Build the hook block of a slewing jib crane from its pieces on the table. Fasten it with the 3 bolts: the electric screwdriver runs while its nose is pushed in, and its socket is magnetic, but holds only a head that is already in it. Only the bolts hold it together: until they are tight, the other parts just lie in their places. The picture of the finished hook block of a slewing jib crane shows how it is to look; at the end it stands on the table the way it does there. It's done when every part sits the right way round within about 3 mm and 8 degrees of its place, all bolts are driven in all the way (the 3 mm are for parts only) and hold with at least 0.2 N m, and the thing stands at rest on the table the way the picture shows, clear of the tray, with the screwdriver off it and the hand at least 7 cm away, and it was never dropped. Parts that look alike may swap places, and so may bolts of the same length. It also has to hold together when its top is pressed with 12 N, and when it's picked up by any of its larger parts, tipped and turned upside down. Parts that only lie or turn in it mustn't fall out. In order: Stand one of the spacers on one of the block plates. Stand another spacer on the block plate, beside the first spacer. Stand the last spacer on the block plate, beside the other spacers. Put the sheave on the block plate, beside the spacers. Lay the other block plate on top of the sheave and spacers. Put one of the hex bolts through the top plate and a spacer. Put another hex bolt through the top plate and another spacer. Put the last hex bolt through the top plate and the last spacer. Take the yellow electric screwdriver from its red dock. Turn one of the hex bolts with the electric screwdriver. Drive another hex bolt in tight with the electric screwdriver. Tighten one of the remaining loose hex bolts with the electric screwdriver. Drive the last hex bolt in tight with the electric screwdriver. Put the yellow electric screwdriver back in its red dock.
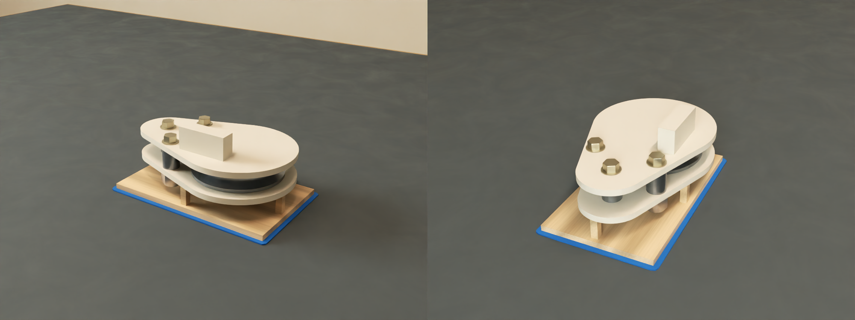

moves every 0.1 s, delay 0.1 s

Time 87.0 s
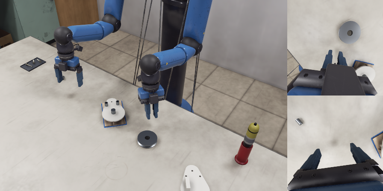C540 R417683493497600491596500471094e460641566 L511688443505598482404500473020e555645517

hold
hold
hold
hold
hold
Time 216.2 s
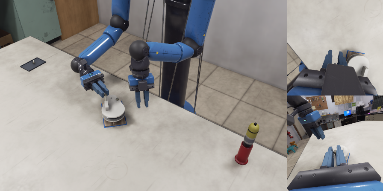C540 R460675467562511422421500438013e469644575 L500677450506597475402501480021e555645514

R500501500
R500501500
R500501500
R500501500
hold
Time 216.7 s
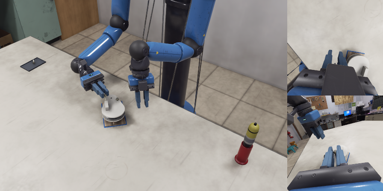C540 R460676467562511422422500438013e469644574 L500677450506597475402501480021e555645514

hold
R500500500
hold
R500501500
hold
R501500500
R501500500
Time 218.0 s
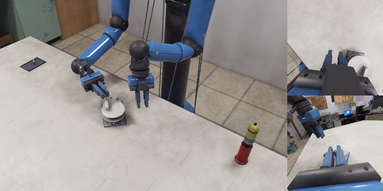C540 R460677467562511422421500438013e469644574 L500677450506597475402501480021e555645514

R500500500
R500501500
hold
R500502500
R500502500
R500503500
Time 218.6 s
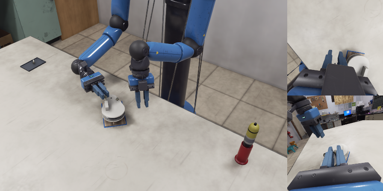C540 R460678467562511422421500438013e469644574 L500677450506597475402501480021e555645514

R500504500
R500504500
R500503500
R500503500
R500504500
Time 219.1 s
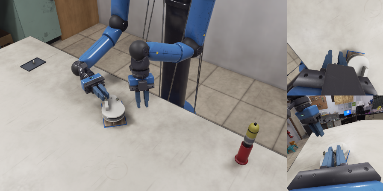C540 R460680467562511422422500438013e468644573 L500677450506597475402501480021e555645514

R500505500
R500505500
R500504500
R500504500
hold
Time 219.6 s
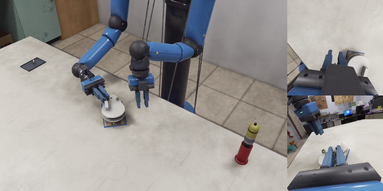C540 R460682467562511422421500438013e467644572 L500677450506597475402501480021e555645514

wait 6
R500500500500500500514
R500500500500500500506
hold
hold
hold
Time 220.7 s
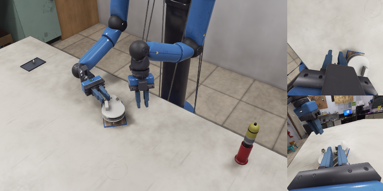C540 R460683467562511422422500438019e467644572 L500677450506597475402501480021e555645514

hold
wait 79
R500498500
R500488500
R498479501
R489476509503501502500
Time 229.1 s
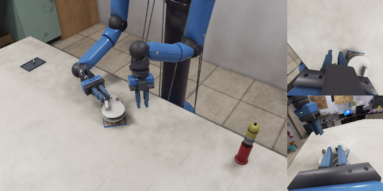C540 R460681467562511422421500438019e468644573 L500677450506597475402501480021e555645514

R479479517506501505500
R469491526510502507500
R462503532512503509500
R458508534513503509500
R457508534513503509500
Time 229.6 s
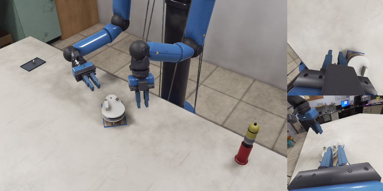C540 R447674478557528423419500441019e470645579 L500677450506597475402501480021e555645514

R456508535514503510500
R457509536514503510500
R457509534514503509500
R456508533514502509500
R456508532514502509500
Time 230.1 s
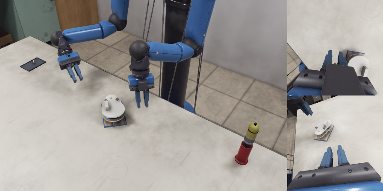C540 R424678497545556430416500446019e466644579 L500677450506597475402501480021e555645514

R458509533515503508500
R458509535515503508500
R457509536515503509500
R457508537515503509500
R457507537515503508500
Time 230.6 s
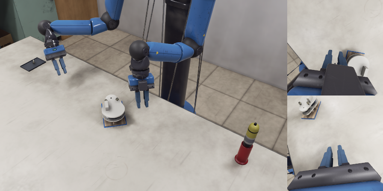C540 R400683515531578446413501451019e456642578 L500677450506597475402501480021e555645514

R456507537515502508500
R456507536515502507500
R455506535515503507500
R454505535515503508500
R456505536515502508500
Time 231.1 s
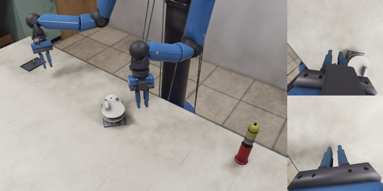C540 R376687535516593468410501456019e443638577 L500677450506597475402501480021e555645514

R458505537515502507500
R462505534514503506500
R466504529513502506500
R474503522510501505500
R481503515507501503500
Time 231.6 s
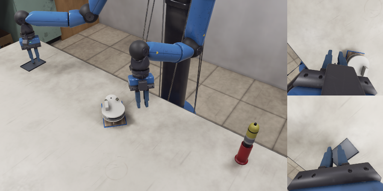C540 R355690554504600493408501461019e430631576 L500677450506597475402501480021e555645514

R490502508504501502500
R497500502502500501500
hold
hold
hold
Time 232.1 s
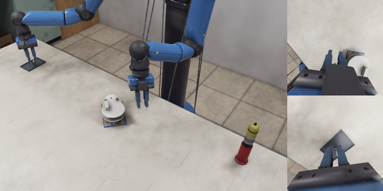C540 R349690558501600500407501462019e427629575 L500677450506597475402501480021e555645514

R500500500
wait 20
R499505501500499500500
R499512502500498500500
R500514502
R500513501
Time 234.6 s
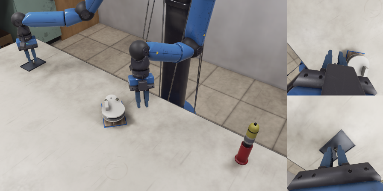C540 R349693558501600500408501461019e427629576 L500677450506597475402501480021e555645514

R500510500
R500507500
hold
hold
R500500500500500500481
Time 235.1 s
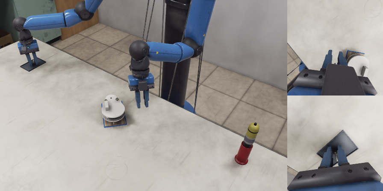C540 R349698559501600500408501461019e426629576 L500677450506597475402501480021e555645514

hold
hold
hold
hold
hold
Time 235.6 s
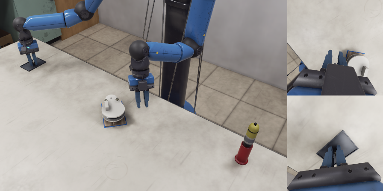C540 R349698559501600500408501461013e426628576 L500677450506597475402501480021e555645514

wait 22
R500497500
R501487500
R504477498499500500500
R513472491496498499500
R525474482492497496500
R535482473488496494500
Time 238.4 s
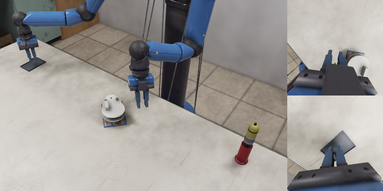C540 R352690557501600498408500460013e429631576 L500677450506597475402501480021e555645514

R541491467486494493500
R545496465485493492500
R546497465485494491500
R547496464485494491500
R547494464486494491500
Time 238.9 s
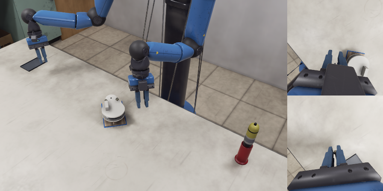C540 R373684540515595474413500451013e441637577 L500677450506597475402501480021e555645514

R548493465486494490500
R548494465485494490500
R548494465485494490500
R548494465486494489500
R547493465486494489500
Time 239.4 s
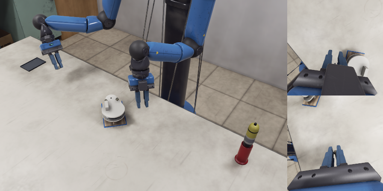C540 R399680521534582453419500441013e453642577 L500677450506597475402501480021e555645514

R547492466486494489500
R547493466487494489500
R547493466487494489500
R547493467487494488500
R547493468488494488500
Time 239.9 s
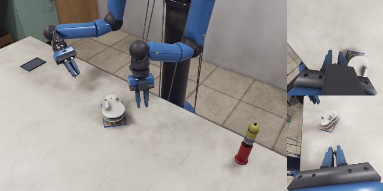C540 R425677503554560441427500432013e462644577 L500677450506597475402501480021e555645514

R546493468488494487500
R546492468488495487500
R546492468489495487500
R545493469489494487500
R541493470490495488500
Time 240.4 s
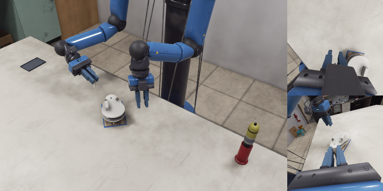C540 R450672485572532438435501424013e466644576 L500677450506597475402501480021e555645514

R535495474491496490500
R524503482494497493500
R513509491497499496500
R505507496499500498500
hold
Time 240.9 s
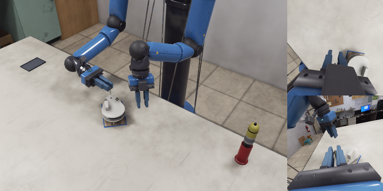C540 R466672474580512441440500420013e465643570 L500677450506597475402501480021e555645514

hold
hold
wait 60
R500502501499500501500
R500505501
R500505501498500501500
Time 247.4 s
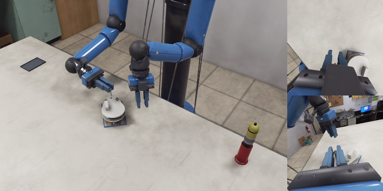C540 R466673474580512441440499420013e465643570 L500677450506597475402501480021e555645514

R500503501
R500502500
R500501500
hold
hold
